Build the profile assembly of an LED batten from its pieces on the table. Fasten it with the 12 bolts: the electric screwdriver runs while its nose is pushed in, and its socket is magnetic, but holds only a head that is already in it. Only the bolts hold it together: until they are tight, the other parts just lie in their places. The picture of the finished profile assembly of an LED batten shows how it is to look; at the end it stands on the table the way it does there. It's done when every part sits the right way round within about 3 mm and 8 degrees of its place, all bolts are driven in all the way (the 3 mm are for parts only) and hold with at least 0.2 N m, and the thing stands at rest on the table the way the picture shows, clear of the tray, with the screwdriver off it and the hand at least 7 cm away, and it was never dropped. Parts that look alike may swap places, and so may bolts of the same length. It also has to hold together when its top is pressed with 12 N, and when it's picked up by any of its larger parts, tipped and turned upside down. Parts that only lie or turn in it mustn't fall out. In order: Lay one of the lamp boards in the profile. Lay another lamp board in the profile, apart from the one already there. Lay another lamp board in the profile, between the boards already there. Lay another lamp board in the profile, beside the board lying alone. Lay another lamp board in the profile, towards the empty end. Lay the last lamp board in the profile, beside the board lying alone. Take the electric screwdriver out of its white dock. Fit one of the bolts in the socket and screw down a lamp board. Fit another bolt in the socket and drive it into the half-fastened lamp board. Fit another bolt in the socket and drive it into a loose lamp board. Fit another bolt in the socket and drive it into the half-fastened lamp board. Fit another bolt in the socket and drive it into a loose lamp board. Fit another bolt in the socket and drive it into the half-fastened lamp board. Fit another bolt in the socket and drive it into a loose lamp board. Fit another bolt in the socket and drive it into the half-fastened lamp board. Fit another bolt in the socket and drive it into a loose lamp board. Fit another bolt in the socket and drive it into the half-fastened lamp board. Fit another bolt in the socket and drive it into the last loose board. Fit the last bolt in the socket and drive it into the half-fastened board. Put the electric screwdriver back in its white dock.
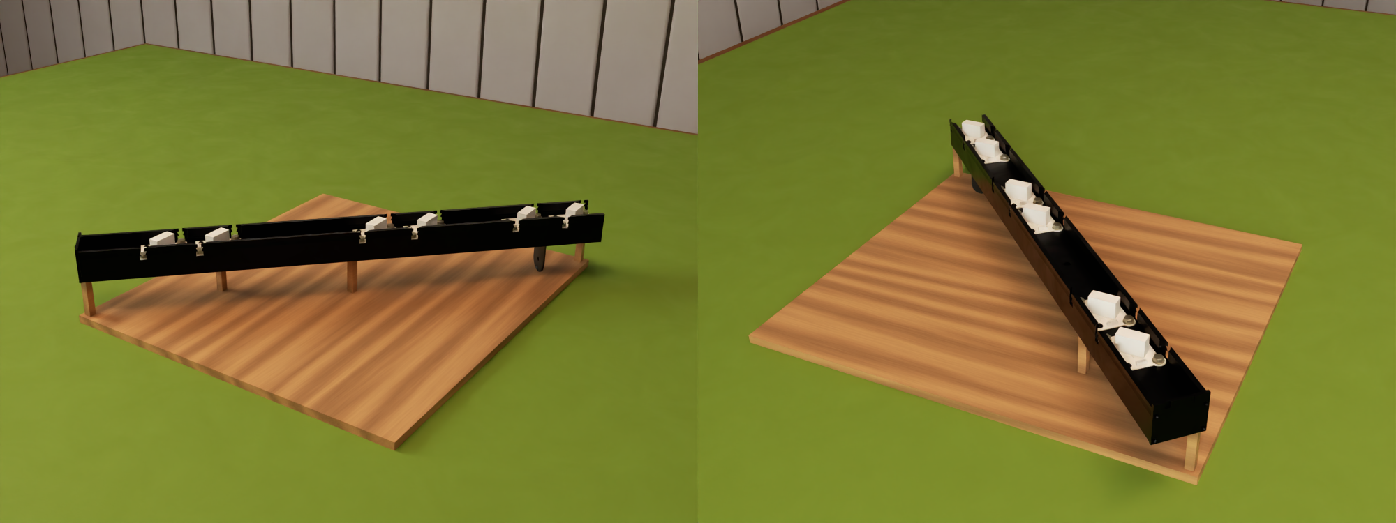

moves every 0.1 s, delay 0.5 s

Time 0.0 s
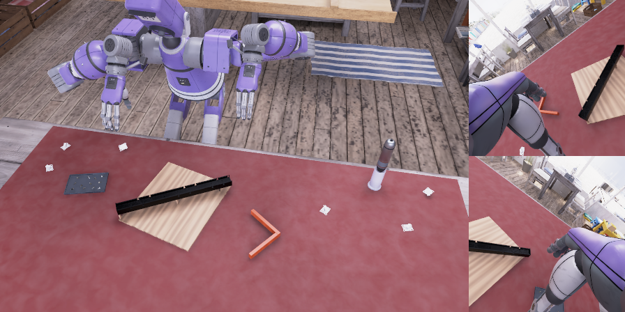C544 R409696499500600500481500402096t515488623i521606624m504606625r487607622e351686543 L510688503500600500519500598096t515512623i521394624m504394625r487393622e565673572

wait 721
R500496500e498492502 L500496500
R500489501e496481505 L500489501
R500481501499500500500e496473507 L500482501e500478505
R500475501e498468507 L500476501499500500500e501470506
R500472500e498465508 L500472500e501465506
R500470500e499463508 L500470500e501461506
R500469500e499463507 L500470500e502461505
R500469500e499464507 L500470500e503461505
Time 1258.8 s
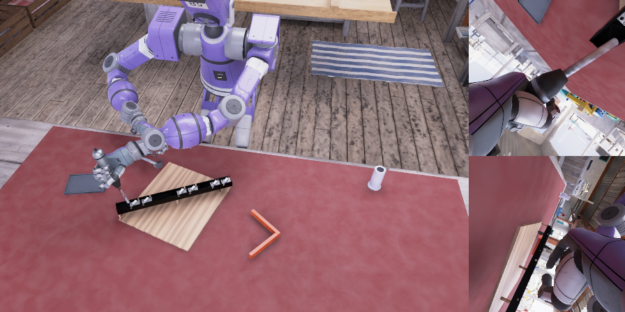C544 R426748506505525403600500506003t517534606i518560607m507543574r490540566e373721618 L398717443466502406588466467000t535437603i520464570m505465569r491468564e499705516

L502497499
L500499501500500500500
Lr498489490
L500499501
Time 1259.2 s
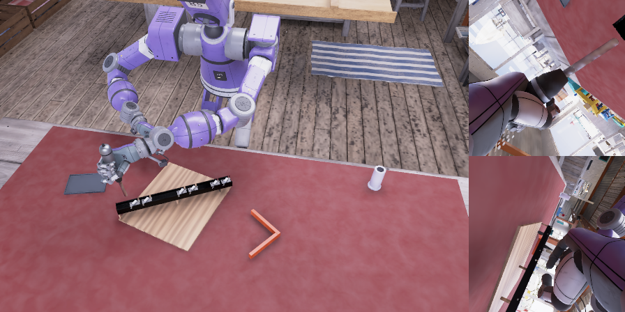C544 R426748506505525403600500506003t517534606i518560607m507543574r490540566e373721618 L405708438465508407593489464000t535437603i520464570m505465569r491468564e507699511

hold
L500499500
Lr499489490
hold
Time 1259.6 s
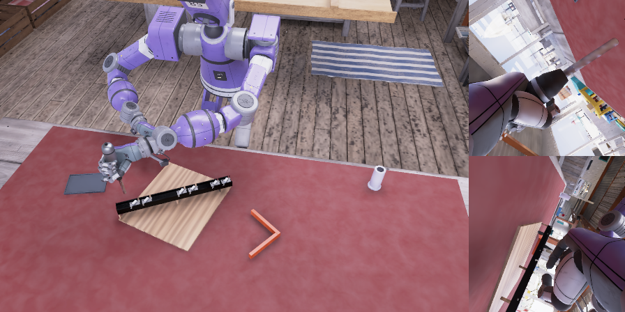C544 R426748506505525403600500506003t517534606i518560607m507543574r490540566e373721618 L406705436464510407593495463000t535437603i520464570m505465569r491468564e509697510

hold
hold
hold
hold
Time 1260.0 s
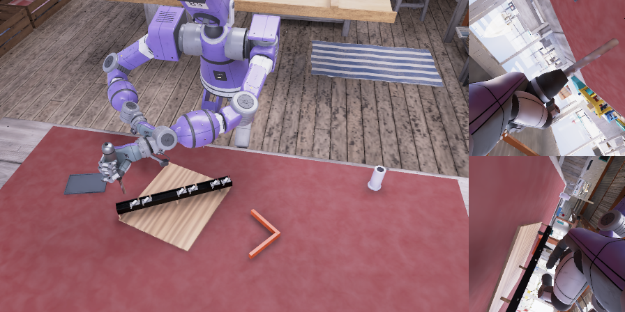C544 R426748506505525403600500506003t517534606i518560607m507543574r490540566e373721618 L406705436464510407593495463000t535437603i520464570m505465569r490468563e509697510

hold
hold
hold
hold
Lm500492488r500488490
hold
hold
hold
hold
hold
hold
Lr499489490
hold
hold
Lr498488491
hold
hold
hold
hold
hold
hold
hold
Lr499489490
hold
hold
hold
hold
Lm500492489
hold
hold
hold
hold
hold
hold
Lr500488491
hold
hold
hold
hold
Lr499489490
hold
hold
hold
hold
Lr498489490
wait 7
Lr499488491
hold
hold
Li502492486
hold
hold
hold
hold
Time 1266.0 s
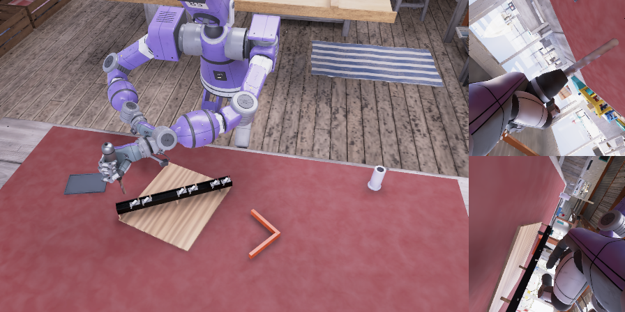C544 R426748506505525403600500506003t517534606i518560607m507543574r490540566e373721618 L406705436464510407593495463000t536437603i520464570m505465569r491468563e509697510

hold
hold
hold
Lr500489490
Li501492486
hold
hold
hold
hold
Lr499489490
hold
hold
hold
hold
hold
Lr498488491
hold
hold
Lm500492488
hold
hold
hold
hold
Lr499489490
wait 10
Lr500488491
hold
hold
hold
hold
Lr499489490
hold
hold
hold
hold
Li501492487
Lr498489491
hold
hold
Lm501492489
hold
hold
hold
hold
Lm500492489
hold
Li502492487r499488490
hold
hold
hold
hold
hold
Lr499488490
hold
hold
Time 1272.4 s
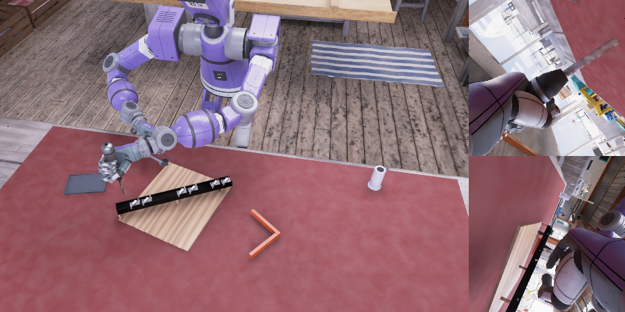C544 R426748506505525403600500506003t517534606i518560607m507543574r490540566e373721618 L406705436464510407593495463000t535437603i520464570m505465569r491468563e509697510

hold
hold
Lm499492489
hold
hold
hold
Li501492486
hold
Lm500492489
hold
hold
hold
hold
Lm501492489
hold
hold
hold
hold
hold
hold
hold
Lm500492488
hold
hold
hold
hold
hold
hold
hold
Lm499492489
hold
hold
hold
hold
hold
Lm500492489
hold
hold
hold
Lm501492489
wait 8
Lm500492488
hold
hold
Lr499488491
hold
hold
Li502492487
Lm499492489
hold
hold
hold
hold
Li501492487r499489490
Lm500492488
hold
hold
hold
hold
hold
Lm501492489
hold
hold
hold
hold
hold
hold
Lm500492488
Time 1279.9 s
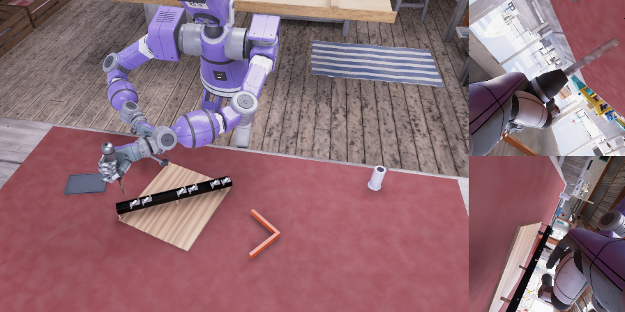C544 R426748506505525403600500506003t517534606i518560607m507543574r490540566e373721618 L406705436464510407593495463000t535437603i520464570m505465569r491468563e509697510

hold
hold
hold
hold
hold
hold
hold
hold
Li501492486m499492488
hold
hold
hold
hold
hold
Lm500492489
hold
hold
hold
hold
Lm501492489
hold
hold
hold
Li502492487
hold
hold
hold
Lm500492489
hold
hold
hold
hold
Lm499492489
hold
hold
Li501492486
hold
hold
hold
Lm500492489
hold
hold
hold
hold
Lm501492489
hold
hold
hold
Lr499488491
hold
hold
Lm500492488
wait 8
Lm499492488
hold
hold
hold
hold
Lr498489490
Lm500492488
hold
hold
hold
Lr499489490
Lm501492489
hold
hold
hold
Lr499488491
hold
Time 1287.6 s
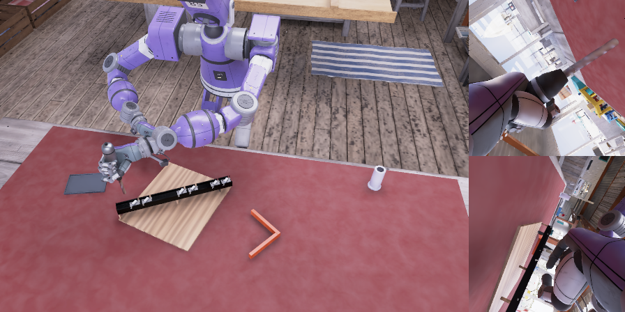C544 R426748506505525403600500506003t517534606i518560607m507543574r490540566e373721618 L406705436464510407593495463000t535437603i520464570m506465569r490468563e509697510

hold
hold
hold
hold
Lm500492489
Lr500489490
hold
hold
hold
hold
hold
Lr499489490
Lm499492488
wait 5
Lm500492489r498488491
hold
hold
hold
L503499498501497500500i502492487
L508498494501493500500
L516496489501487499500m501492489
L527494481501479499500r499489490e493521510
L534493475500473500500e492512507
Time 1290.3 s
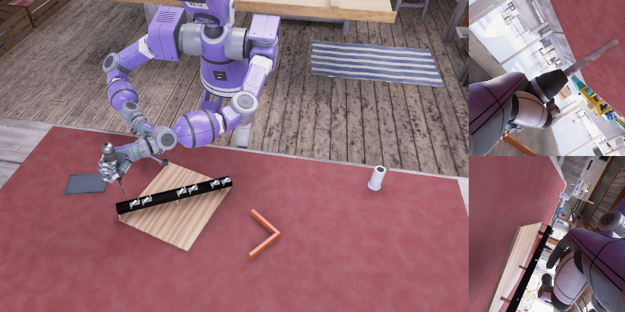C544 R426748506505525403600500506003t517534606i518560607m507543574r490540566e373721618 L406705436464510407593495463000t535437603i520464570m505465569r490468563e509697510

L537491472500470500500e491499503
L538491474500470500500e492487499
L539490476500471500500e493479496
L542491480500474500500i501492487e497480495
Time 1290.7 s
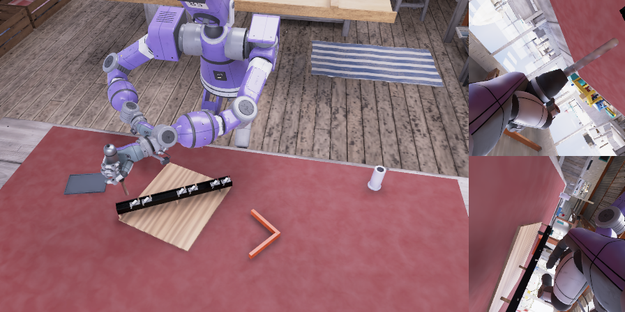C544 R426748506505525403600500506003t517534606i518560607m507543574r490540566e373721618 L412705432478511403597495477000t535437603i520464570m506465569r490468564e508703512

L546493484500477500500
L549495490500480500500m500492488r500488491
L550498497501485500500
L552498503501489500500
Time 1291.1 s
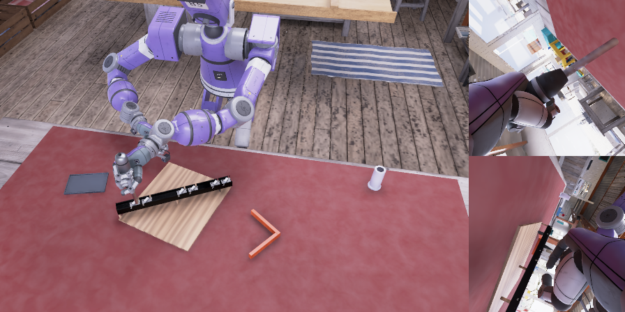C544 R426748506505525403600500506003t517534606i518560607m507543574r490540566e373721618 L429701421520510403598495520000t536437603i520464570m506465569r491468563e505704513

L551498509501493500500
L551499513m499492488
L552499515e554514501
L551500516r499489490
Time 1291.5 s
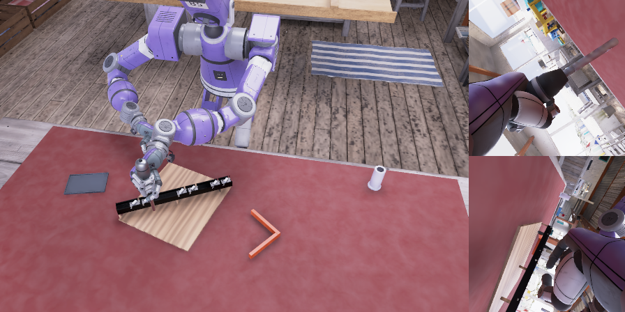C544 R426748506505525403600500506003t517534606i518560607m507543574r490540566e373721618 L451699415549510414587495549000t536437603i520464570m506465569r491468563e506699512

L549501517
L550501517e550507511
L549501517
L550500517
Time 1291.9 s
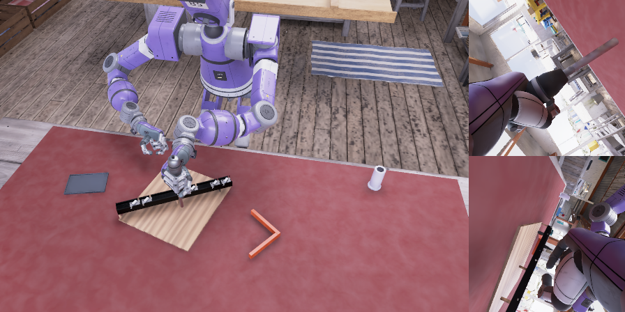C544 R426748506505525403600500506003t517534606i518560607m507543574r490540566e373721618 L473699420556510418583495556000t536437603i520464570m505465569r491468564e525706510

L549499518e548497519
L548499517m500492489
L550501518i501492486
L550502518
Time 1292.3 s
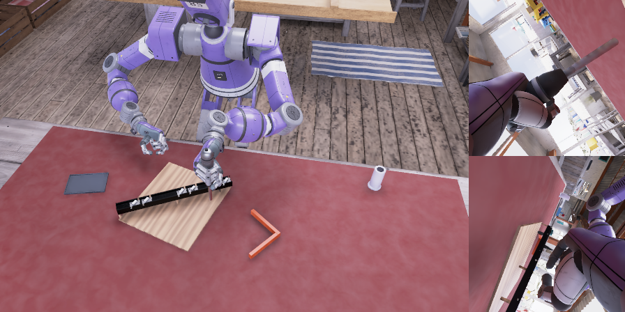C544 R426748506505525403600500506003t517534606i518560607m507543574r490540566e373721618 L495699427556510418583495556000t535437603i520464570m505465569r491468563e547711513

L549500517e546483531
L549500516
L549501517
L549501517r498488491
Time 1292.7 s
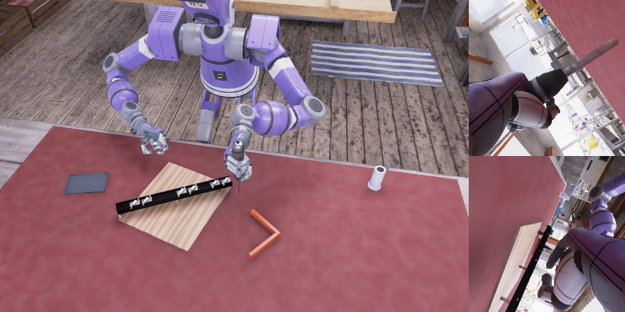C544 R426748506505525403600500506003t517534606i518560607m507543574r490540566e373721618 L516699434556510418583495556000t535437603i520464570m505465569r491468563e568711522

L551500517
L551500517
L549500518m501492489
L547500517
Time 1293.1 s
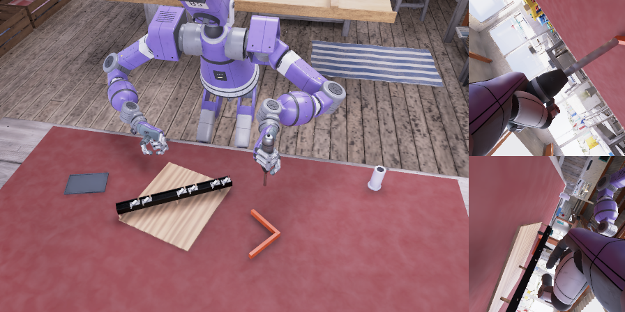C544 R426748506505525403600500506003t517534606i518560607m507543574r490540566e373721618 L538700442556510418583494556000t535437603i520464570m505465569r491468563e588704535

L548500518r499489490
L549500518500500501500
L549500517e501472532
L550500516
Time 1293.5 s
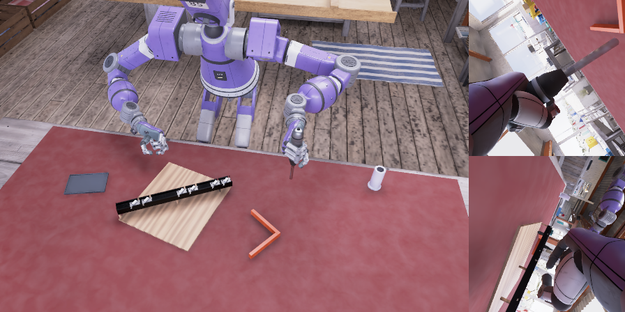C544 R426748506505525403600500506003t517534606i518560607m507543574r490540566e373721618 L560700450556510418583494556000t535437603i520464570m505465569r490468563e603688553

L552500517
L552501519m500492489r500488491
L549500518501500500500
L546500516e502515527
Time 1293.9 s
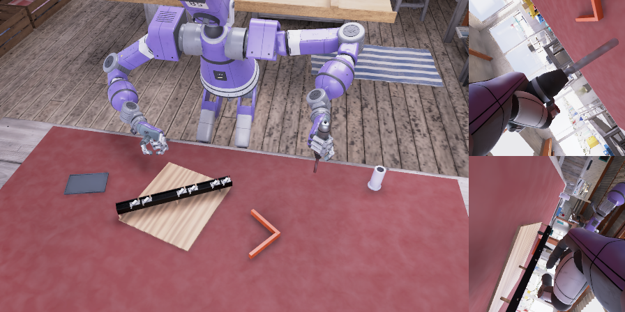C544 R426748506505525403600500506003t517534606i518560607m507543574r490540566e373721618 L581700457556509417583495555000t535437603i520464570m506465569r490468563e607665569

L542501515e501513521
L538502514e498499510
L534505511
L527507508501500501500
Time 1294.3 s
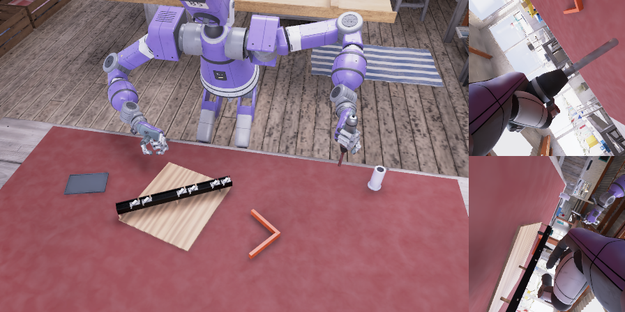C544 R426748506505525403600500506003t517534606i518560607m507543574r490540566e373721618 L603701465556509417583495555000t535437603i520464570m506465569r491468563e608661583

L522509505m499492489
L516511504r499489490
L510509502
L506505501
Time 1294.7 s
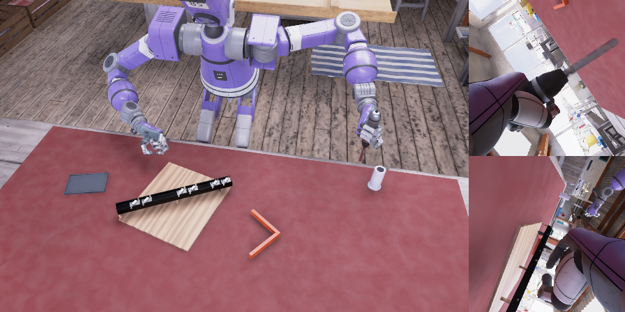C544 R426749507505525403600500505003t517534606i518560607m507543574r490540566e373721618 L622702472556509418583494556000t535437603i520464570m506465569r491468563e608665592

hold
hold
L499500500
hold
